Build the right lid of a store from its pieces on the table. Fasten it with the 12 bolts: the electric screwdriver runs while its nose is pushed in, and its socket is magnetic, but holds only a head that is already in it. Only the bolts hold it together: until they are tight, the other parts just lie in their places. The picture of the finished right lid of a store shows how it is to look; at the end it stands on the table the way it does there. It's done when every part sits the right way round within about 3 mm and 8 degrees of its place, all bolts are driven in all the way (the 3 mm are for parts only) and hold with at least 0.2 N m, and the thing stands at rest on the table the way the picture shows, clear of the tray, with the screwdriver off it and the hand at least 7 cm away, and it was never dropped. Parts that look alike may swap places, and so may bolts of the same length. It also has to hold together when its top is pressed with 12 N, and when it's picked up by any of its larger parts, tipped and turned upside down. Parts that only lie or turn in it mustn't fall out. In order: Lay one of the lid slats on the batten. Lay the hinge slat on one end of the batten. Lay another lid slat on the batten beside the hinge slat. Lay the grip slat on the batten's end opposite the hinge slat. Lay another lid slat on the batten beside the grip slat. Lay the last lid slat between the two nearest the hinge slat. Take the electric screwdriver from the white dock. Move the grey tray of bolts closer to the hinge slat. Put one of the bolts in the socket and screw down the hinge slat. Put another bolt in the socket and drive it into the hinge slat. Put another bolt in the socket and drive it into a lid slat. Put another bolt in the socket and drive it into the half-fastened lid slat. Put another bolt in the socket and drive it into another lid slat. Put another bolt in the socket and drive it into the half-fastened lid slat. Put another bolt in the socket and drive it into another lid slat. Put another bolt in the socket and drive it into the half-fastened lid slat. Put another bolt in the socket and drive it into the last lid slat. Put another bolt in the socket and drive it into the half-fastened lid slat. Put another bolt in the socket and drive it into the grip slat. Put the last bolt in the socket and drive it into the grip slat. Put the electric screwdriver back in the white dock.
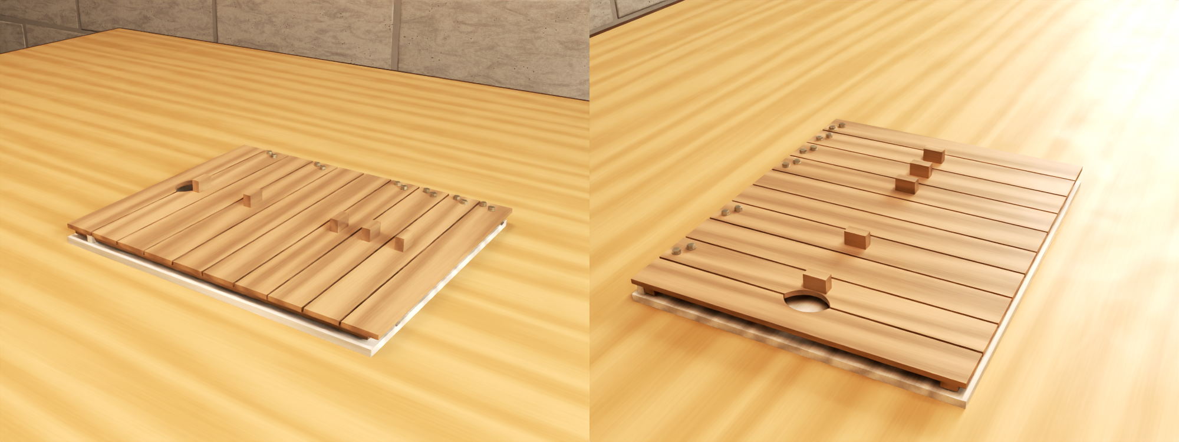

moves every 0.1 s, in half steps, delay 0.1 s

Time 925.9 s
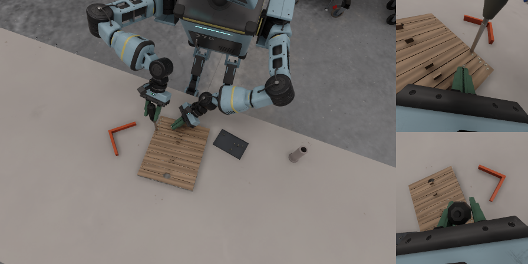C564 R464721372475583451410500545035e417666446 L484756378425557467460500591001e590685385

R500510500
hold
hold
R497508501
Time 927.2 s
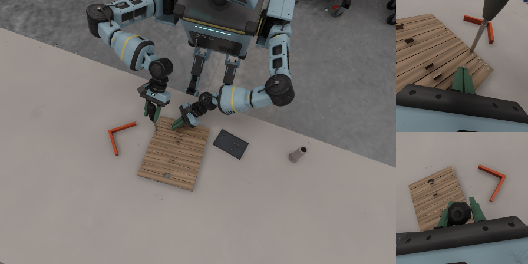C564 R464721372475583450410500545035e417666447 L484756378425557467460500591001e590685385

R500490500
R500482500e503484503
R500470500
R501468503
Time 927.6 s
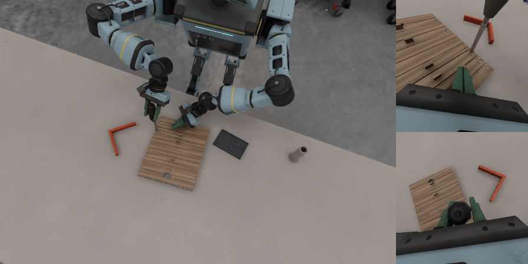C564 R464719372476584451411500545035e417664447 L484756378425557467460500592001e590685385

R500474500
R498488499
hold
hold
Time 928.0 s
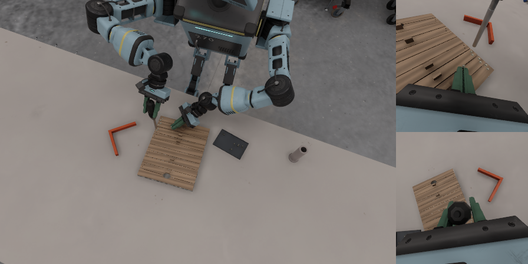C564 R464714372476584451410500545035e418662447 L484756378425557467460500591001e590685384

hold
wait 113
R502494501 L502502501
R502488501 L500494500
R506478500 L496486499500500500500
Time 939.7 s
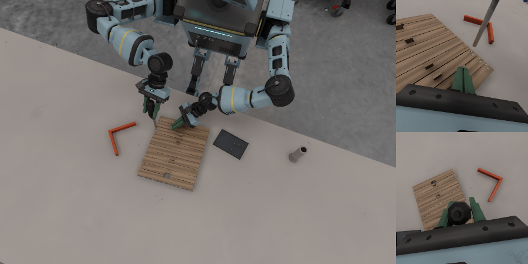C564 R464714372476584451411500545035e418662448 L484756378425557467460500591001e590685384

R522466499 L482478496499504504500
R536462501 L475476493498506506500
R549470501 L479480492498504506500
R551482502 L487486495
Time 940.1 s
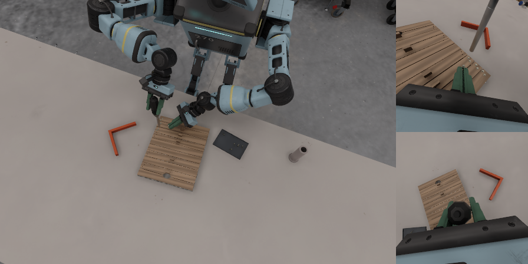C564 R469707372475584451411500545035e420659446 L480752377423555468462500593001e589683385

R538490501 L495492496
R523492500 L498494499
hold
hold
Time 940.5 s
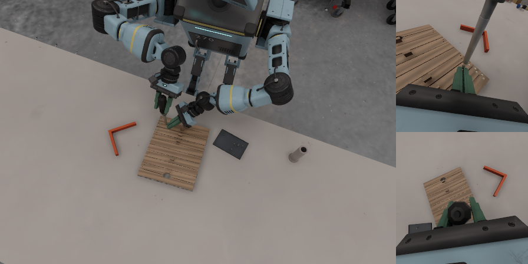C564 R477706372475584451411500545035e426657442 L479750376422555468462500593001e588682385

L502500501
hold
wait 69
L500498500
L498494499
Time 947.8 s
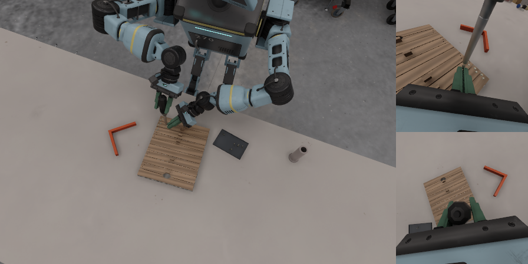C564 R476706372475584451411500545035e426657442 L480750376422555468462500593001e589682385

L498492499
L498492499
L498492499
L500494500
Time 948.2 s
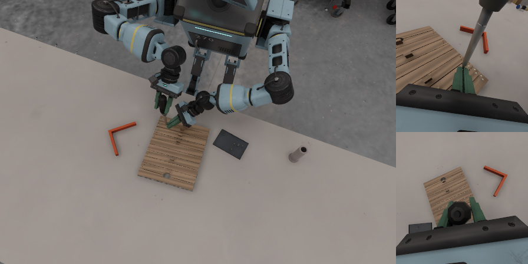C564 R476706372475584451411500545035e426657442 L479749376422555468462500593001e588681385

hold
L502498501
hold
L500496500
hold
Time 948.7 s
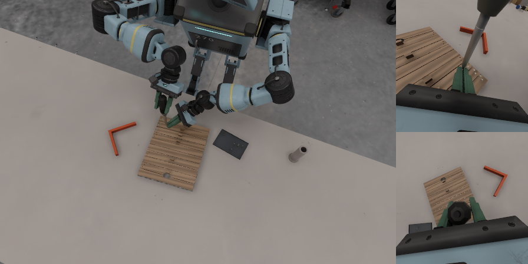C564 R476706372476584451411500545035e426657442 L479748376422555468462500593001e588680385

hold
L499498497
hold
L498498499
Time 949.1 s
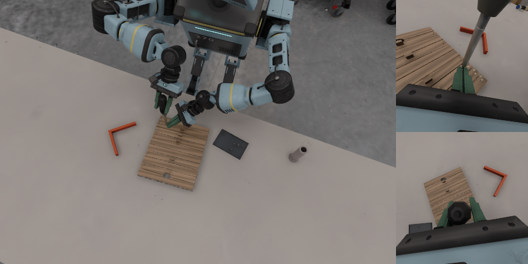C564 R476705372475583451411500545035e426657442 L479748376423555468462500593001e588679385

hold
L499500502
L501500503
L501500503
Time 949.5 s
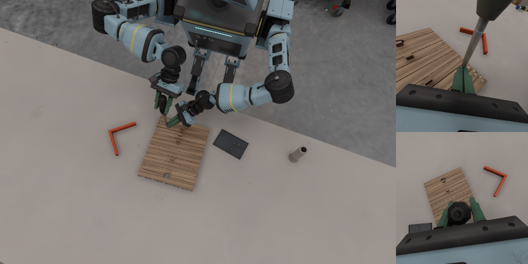C564 R476706372475583450411500545035e426657442 L479747376422555468462500593001e588679385

hold
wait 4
L502502501
hold
hold
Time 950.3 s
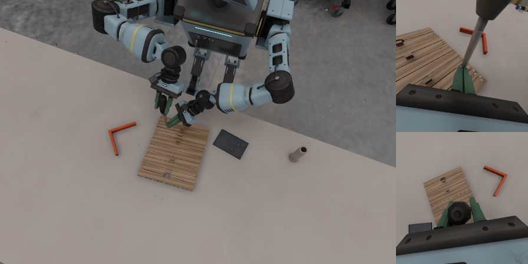C564 R476706372476584451411500545035e426657442 L479748376422554468462500593001e588679385

L500500500
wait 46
L500500500500500500514
L500502500500500500511
hold
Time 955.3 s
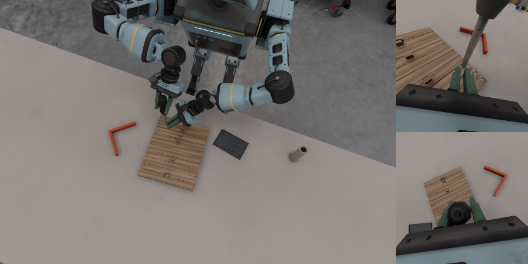C564 R476706372476584451411500545035e426657442 L479748376422554468462500593015e588679385

hold
hold
L506500502
L517502506
L535504509504494500500
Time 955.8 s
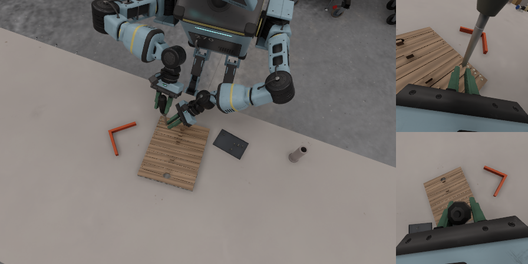C564 R476706372475583451411500545035e426657442 L480748377422554468462500593012e589680385

L552506511511486500500
L560506505520472499500
L561506497530456499503
R494502498 L557504489537448497500
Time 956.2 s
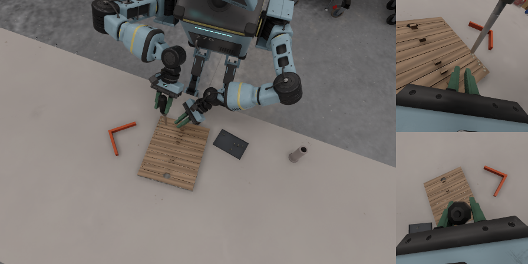C564 R477706372476583451411500545035e426657442 L491749378428559463448490585012e596680384

R486506493 L558506487540446496495
R467514486 L560506488542446496500
R448522479 L560506493543448495500
R446528480 L560506493543448495500
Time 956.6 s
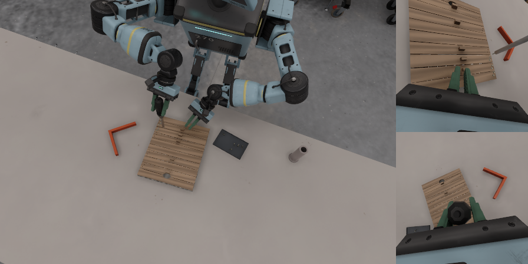C564 R472708370476583451410500545035e424658443 L504750376446572457420470552010e602679384

R457530484 L558506494544450495500
R476526491 L560506493545452493500
R491522495 L562504495546452491500e528482504
R498514499e501502498 L561504497548452492500
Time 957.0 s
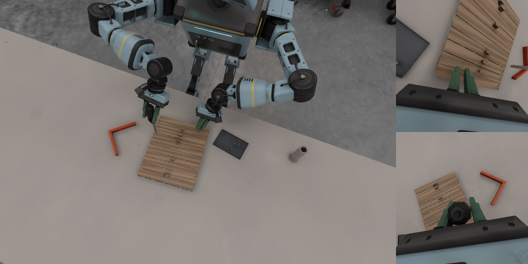C564 R464714366476583451410500545035e420663445 L517752375463587467407464507010e609677385

R499508502 L560504499550454493503
L560500499551456495500
R501508503 L564510505553458494500
L559498501553460496496
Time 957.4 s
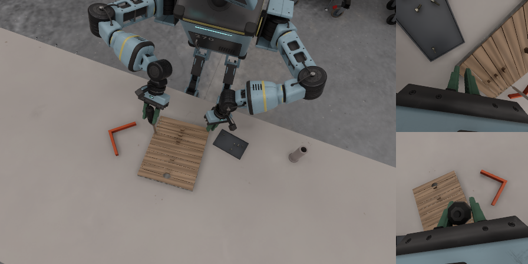C564 R464717367476584451410500545035e420664445 L531753375474596492411473463013e616675387

L559498503555460495500
L552506502550466497500
L542516501539474498500
L527522502524484498500
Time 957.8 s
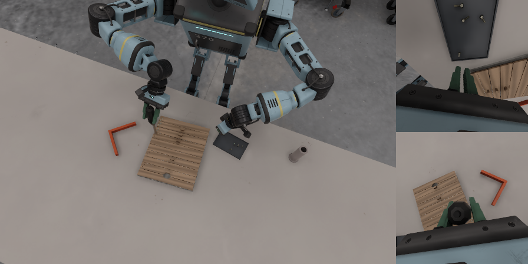C564 R464716366476584451410500545035e420664445 L542753375474594521425495434009e625680389

L512524502511494498500
L502518501503498499500
L499510502
L500502500
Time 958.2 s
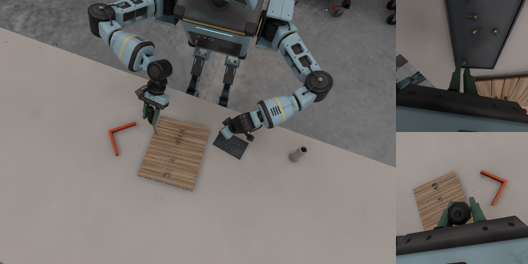C564 R464717366475584451411500545035e420664445 L545757376474593527428501430009e627684390

hold
hold
hold
hold
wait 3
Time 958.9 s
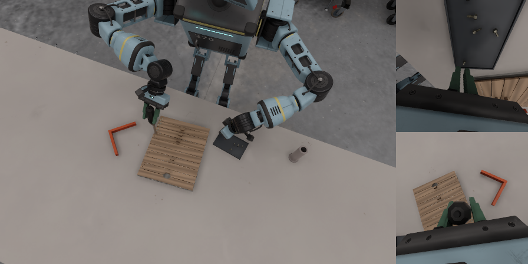C564 R464717366475584451411500545035e420664445 L545758376474593527428500430009e627684390

hold
hold
hold
hold
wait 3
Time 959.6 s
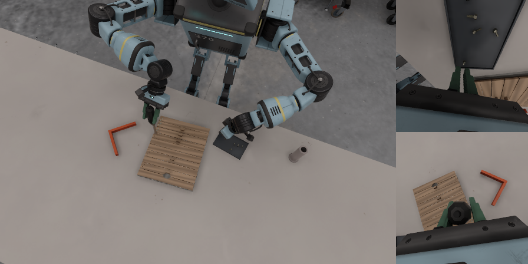C564 R464717366475584451411500545035e420664445 L545758376474593527428500430009e627684390

hold
hold
hold
hold
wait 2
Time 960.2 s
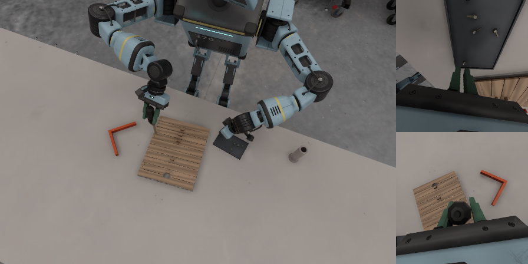C564 R464717366475584451411500545035e420664445 L545758376474593527428500430009e627684390

hold
hold
hold
hold
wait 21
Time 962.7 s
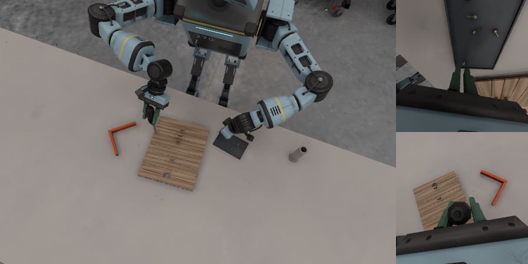C564 R464717366475584451411500545035e420664445 L545758376474593527428500430009e627684390

hold
hold
hold
hold
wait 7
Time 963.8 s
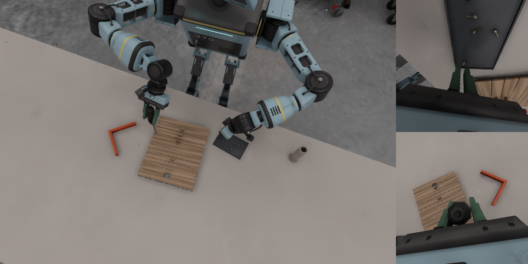C564 R464716366475584451411500545035e420664445 L545758376474593527428500430009e627684390

hold
hold
hold
hold
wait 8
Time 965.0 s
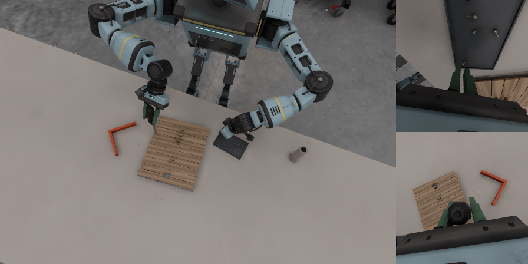C564 R464717366475584451411500545035e420664445 L545758376474593527428500430009e627684390

hold
hold
hold
hold
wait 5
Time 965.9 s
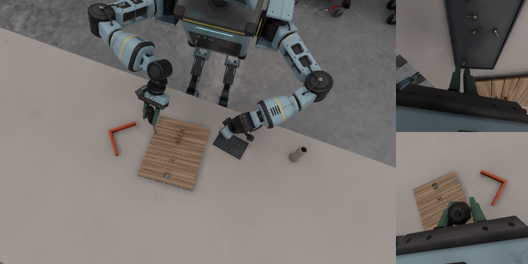C564 R464717366475584451411500545035e420664445 L545758376474593527428500430009e627684390

hold
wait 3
L500502500
R500500500 L499506502
R503502499 L499512502
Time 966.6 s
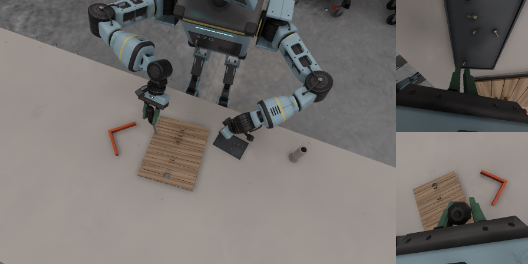C564 R464717366475584451411500545035e420664445 L545758376474593527428500430009e627684390

R502502501 L500516500
R502500501 L500516500
R500500500 L500512500
R500500500 L500508500
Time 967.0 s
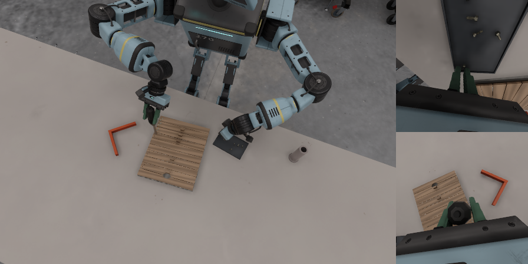C564 R464717366475584451411500545035e420664444 L545761376474593527428501430009e626685390

hold
hold
R500500500
hold
hold
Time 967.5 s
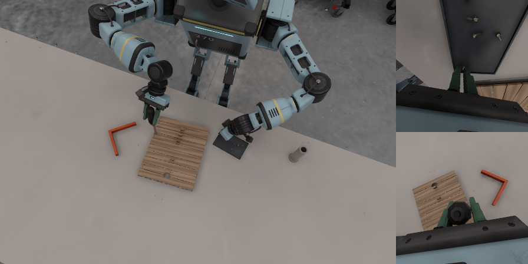C564 R464718366475584451411500545035e420664444 L545761376474593527428500430009e626686390

hold
hold
R500500500
hold
L499502502500500500491
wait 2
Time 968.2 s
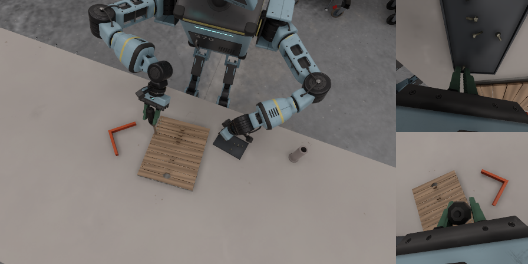C564 R464718366475584451411500545035e420664444 L545761376474593527428500430008e626686390

hold
L499496502
L499486502
L500478500
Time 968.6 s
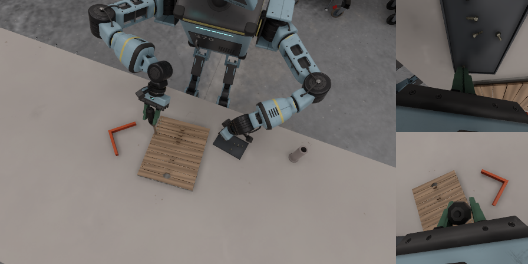C564 R464718366476584451411500545035e420664444 L545761376474593527428500430001e626686390

L501474498e502482501
L501480498
L500490500
hold
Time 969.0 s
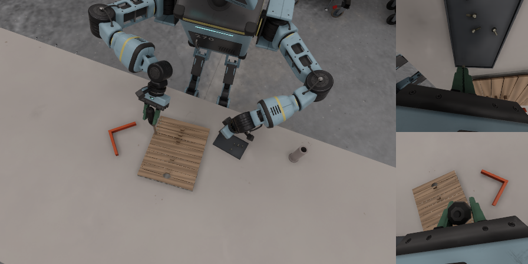C564 R464718366475583451411500545035e420664444 L545756375474593527428500430001e627683390

hold
hold
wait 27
R501500503
R501502503
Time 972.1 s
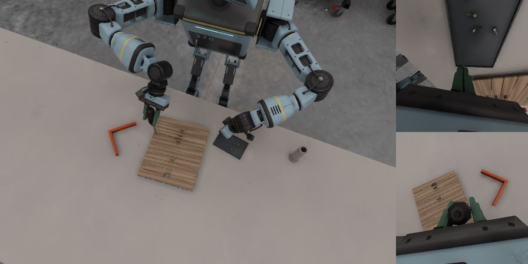C564 R464718366475584451411500545035e420664444 L545756376474593527428500430001e627683390

R501502503
hold
R501500503
hold
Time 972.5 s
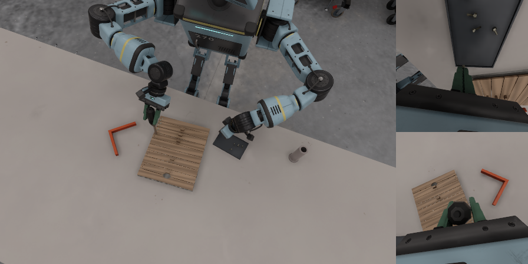C564 R464719366475584451411500545035e420664444 L545756376474593527428500430001e627683390

R500500500
hold
R500500500
hold
hold
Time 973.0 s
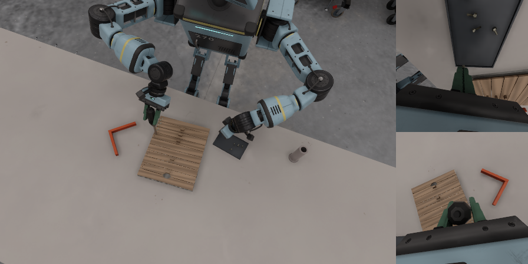C564 R464719366476584451411500545035e420665444 L545756376474593527428500430001e627683390

R500500500
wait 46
L498496499499502502500
R500504500 L494490500497504503500
R500506500 L480488501491514507500
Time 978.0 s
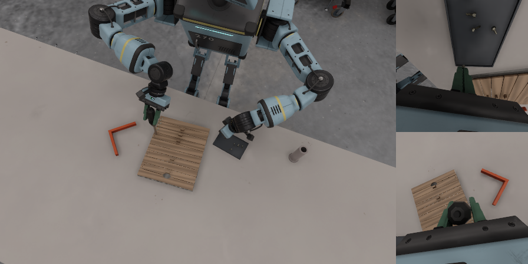C564 R464719366475584451411500545035e420665444 L544756376474593527428499431001e627683390

R500510500 L458492504480528518500
R500512500 L440498506471540526500
L431498506466546528500e481506493
L430496506464548529500
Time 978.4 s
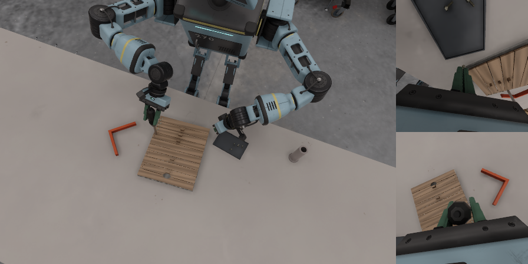C564 R464720367475583451411500545035e420665444 L535754376466592518415479451001e625684389

R500508500 L430498506460548528500
R500508500 L429498508458546527500
L430498506457546524500e471506491
L430498506456546522500
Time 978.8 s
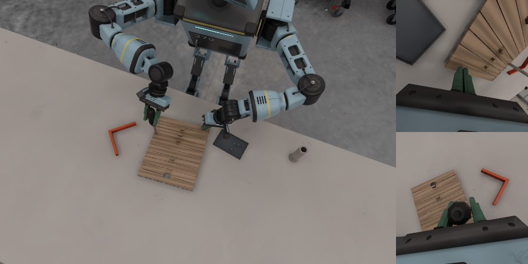C564 R464720367475583451411500545035e420665444 L519754378452588506412453493001e620686388

L430498506453544519500
R500508500 L431496506451542518500
L431496506449540515500
L431496506448540515500
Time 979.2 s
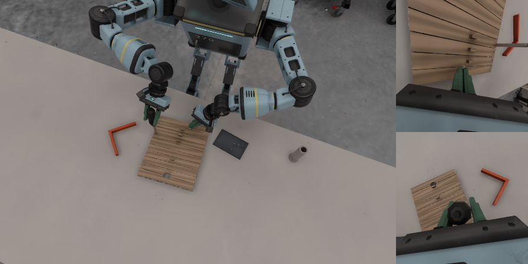C564 R464720367475583451411500545035e420666444 L504753379441580493425448540001e612688386

L430496506446538512500
L430498504445536509500
L432496505443534509500
L434496505444532507500
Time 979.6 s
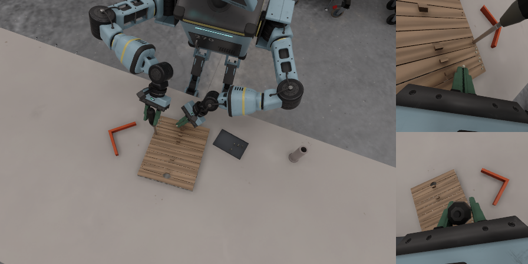C564 R464720367475583451411500545035e420666444 L489752380431570480445467577001e602691385

R500508500 L439496503447528506500
L450504503456524505500
L469516503471514502500
R500508500 L484522503487508501500
